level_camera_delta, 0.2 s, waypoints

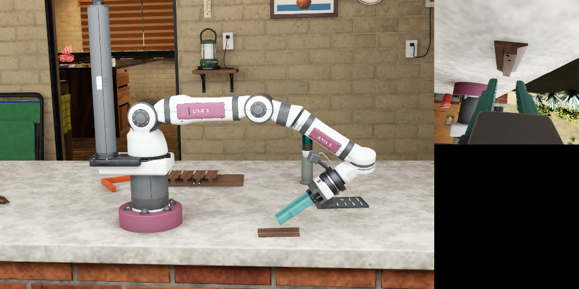R 150 440 1373, -82 57 0, 0 0 -100, 26. Camera 487, 0 18 98, 100 2 0

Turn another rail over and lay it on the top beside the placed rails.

R500507500
